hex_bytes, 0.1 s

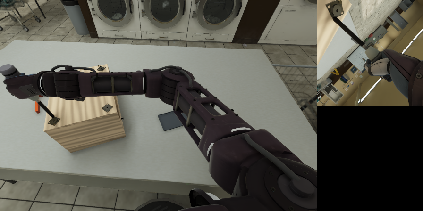R -395 296 335, -65 10 76, -74 14 -65, 0, tips 29 53 86, 16 30 59, 5 29 59, -8 26 55, -18 25 54. Base. Head -26 51. Camera 632, 0 78 62, 100 0 0

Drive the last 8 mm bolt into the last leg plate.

80B7FE800800800800FFF800800800800800800800800800800800800800800800800800800800800
